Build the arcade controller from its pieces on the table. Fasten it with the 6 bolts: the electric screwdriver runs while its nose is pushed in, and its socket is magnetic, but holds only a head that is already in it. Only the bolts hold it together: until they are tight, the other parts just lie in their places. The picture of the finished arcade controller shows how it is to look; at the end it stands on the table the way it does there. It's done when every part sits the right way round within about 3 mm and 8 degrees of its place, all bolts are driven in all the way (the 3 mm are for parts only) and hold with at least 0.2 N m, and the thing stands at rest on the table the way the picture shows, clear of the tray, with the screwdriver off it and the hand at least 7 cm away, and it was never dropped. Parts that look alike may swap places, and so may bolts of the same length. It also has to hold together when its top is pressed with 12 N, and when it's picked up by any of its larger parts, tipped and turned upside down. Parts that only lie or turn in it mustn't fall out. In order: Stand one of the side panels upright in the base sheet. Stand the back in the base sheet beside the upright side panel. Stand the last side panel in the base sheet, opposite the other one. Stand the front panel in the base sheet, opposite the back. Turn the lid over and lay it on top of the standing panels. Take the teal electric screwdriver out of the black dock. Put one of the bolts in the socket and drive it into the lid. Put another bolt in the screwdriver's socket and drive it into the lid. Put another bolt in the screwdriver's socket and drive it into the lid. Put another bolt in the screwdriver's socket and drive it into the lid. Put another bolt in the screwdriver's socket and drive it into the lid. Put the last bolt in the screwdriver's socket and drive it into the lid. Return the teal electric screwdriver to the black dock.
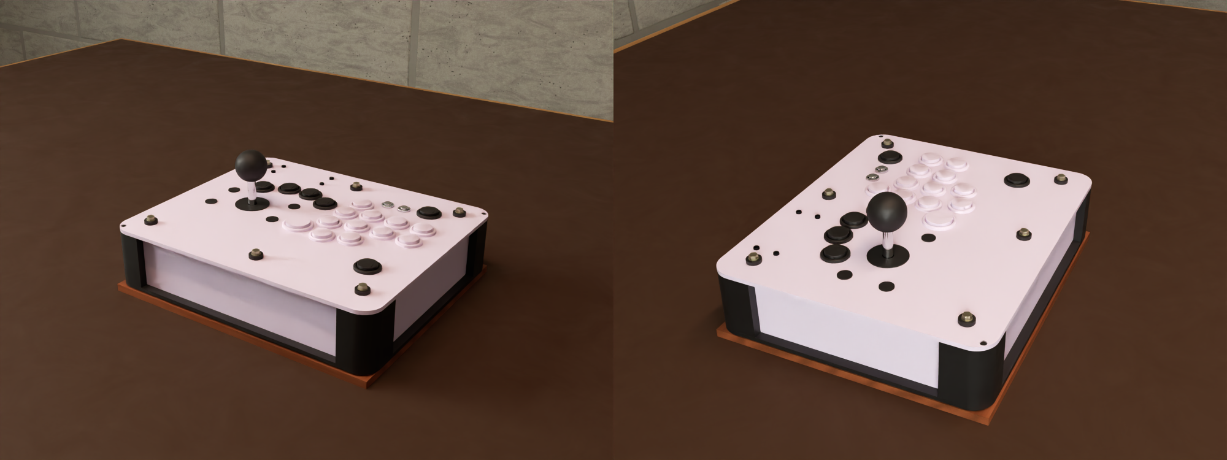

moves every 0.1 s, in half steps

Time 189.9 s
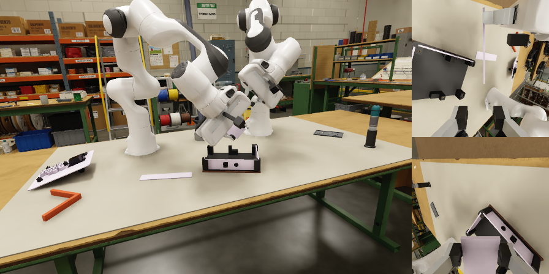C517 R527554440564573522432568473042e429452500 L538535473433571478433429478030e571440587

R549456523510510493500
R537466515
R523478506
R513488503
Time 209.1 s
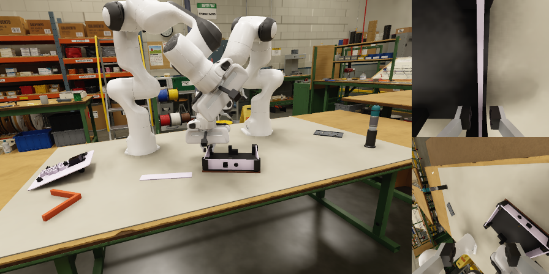C517 R524534440568570523433571479060e424446511 L497594501500600502401500514022e558459548

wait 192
L500494500
L498482501
L497460499
L499434498499500503500
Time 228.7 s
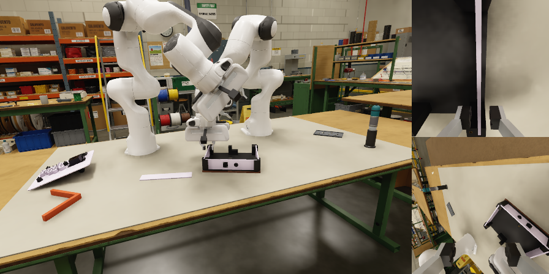C517 R524534440568570523433571479060e424446511 L497592501500600502401500514022e559457551

R496504500498498501500 L506414495502500508505
R488510504492494502500 L514406488504502518500
R477520507485488505504 L523406480505502529503
R463530511478480511500 L530408474507502537500
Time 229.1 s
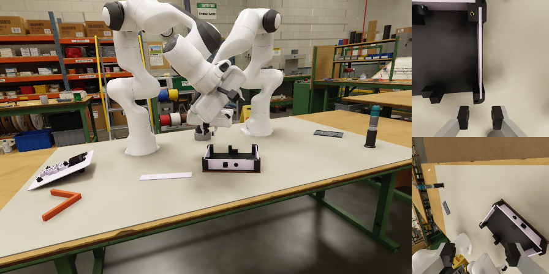C517 R522536441565573521433569472060e424445512 L500571498487599503402487515025e567447563

R448540517474472515500 L536410469510502542500
R437544522470464517500 L538410468510502547500
R430546526469460520500 L539410470511504548504
R426542526469458520500 L539408470510504547500
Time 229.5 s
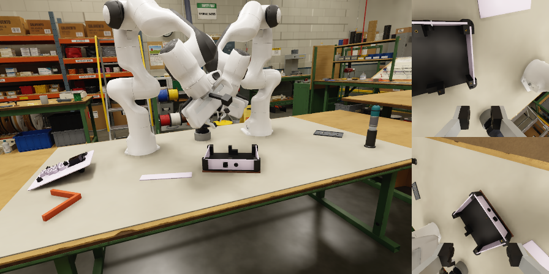C517 R509545445551584519437552442064e423443517 L507552492456589509412455515025e570442577

R424540526470456521500 L536414469508502543500
R424540526471456523503 L529430472507502537500
R428542526473456522500 L522450480505502529500
R433548527476454523495 L513466487504502518500
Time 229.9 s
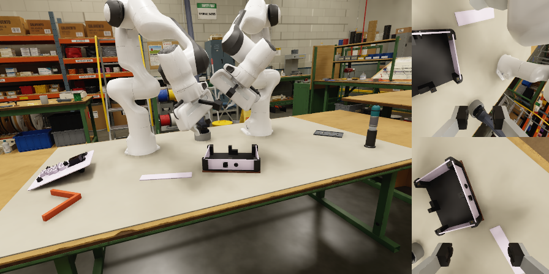C517 R493554451532594514455528415067e421441525 L514537487434574513427433514029e571441581

R438556524477454525500 L510482493503500510500
R444564519479454526500 L505494497503500505504
R450570516483454524500 L502498499
R456574515485456523500
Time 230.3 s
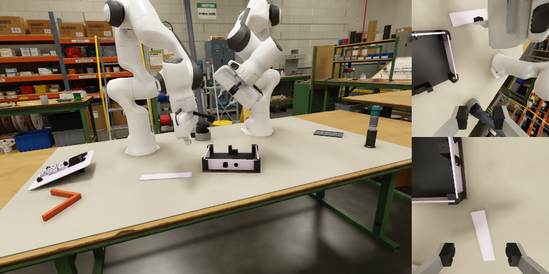C517 R481567455511599506485508401062e422442523 L515535486431570515431429514033e572441581

R465570515487466520500 L500500500500500500497
R475560517493480512500
R482546518498490505500
R489530514
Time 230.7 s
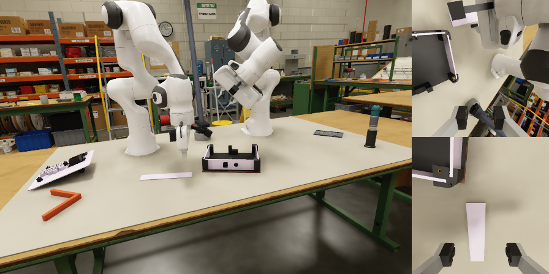C517 R475580458501600501502501400062e423444515 L515535486431570515431429514030e572441581

R493516508500500500500
R496506502
hold
hold
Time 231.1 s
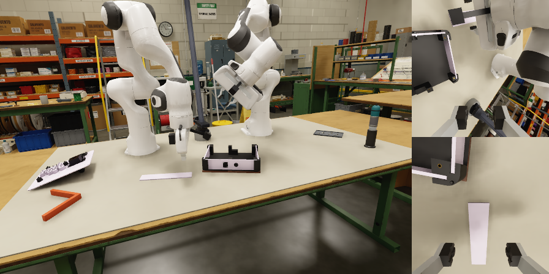C517 R474582459501600501502501400062e423445513 L515535486431570515431429514030e572441581

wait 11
R501508502
R504520503500500500497
R504542503500500500507
R504562500
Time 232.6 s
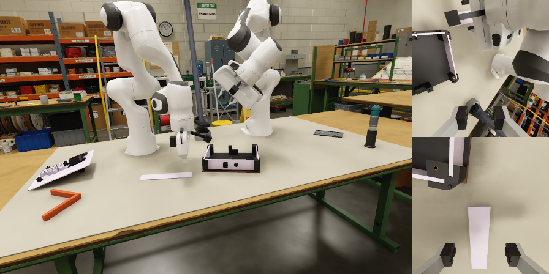C517 R475586459500600501503501400059e424447508 L515535486431570515431429514030e572441581

R505570502500502500500
R507562501
R505546502
R501530502
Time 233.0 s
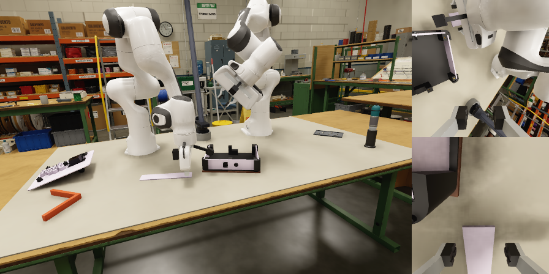C517 R476599460500600501501501400059e430454497 L515535486431570515431429514030e572441581

R500516500499500498503
R500508500
R500504500500500500496
R500502500
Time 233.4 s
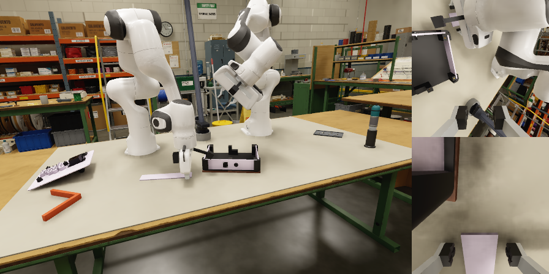C517 R476602460501600501502501400062e431456495 L515535486431570515431429514030e572441581

R500502500
R498504501
hold
R500502500
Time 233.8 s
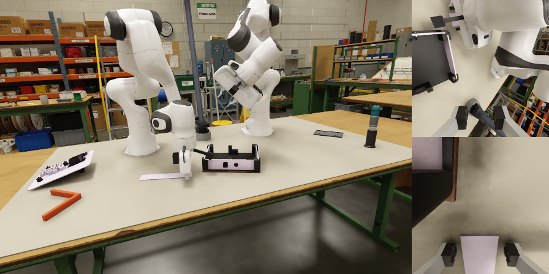C517 R476602460501600501502501400058e432456495 L515535486431570515431429514030e572441581

R500502500
R500504500
hold
R501502502
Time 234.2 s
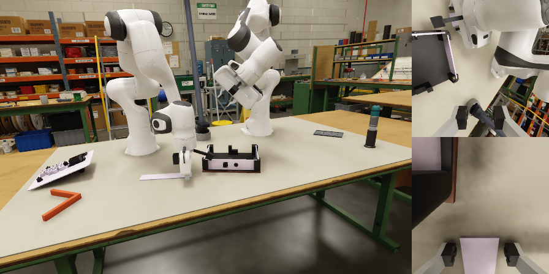C517 R476603460501600501502501400058e432457495 L515535486431570515431429514030e572441581

R501502502500500500460
R500502500500500500460
R500500500500500500460
R500500500500500500490
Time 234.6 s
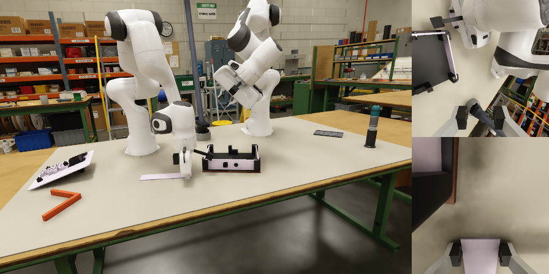C517 R476603460501600501502501400042e432457495 L515535486431570515431429514030e572441581

R500500500500500500490
R500500500500500500490
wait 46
R501494497
R503484496
R507464492
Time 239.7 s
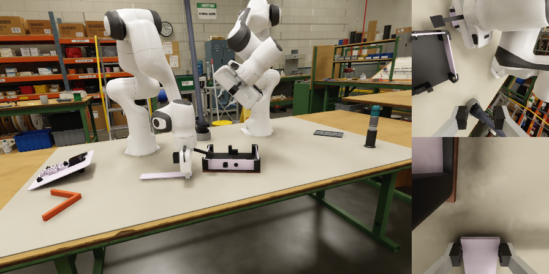C517 R476601460501600501502501400042e431456495 L515535486431570515431429514030e572441581

R512442488
R518424478499506498500
R523416469502516495500
R525420461501528488500
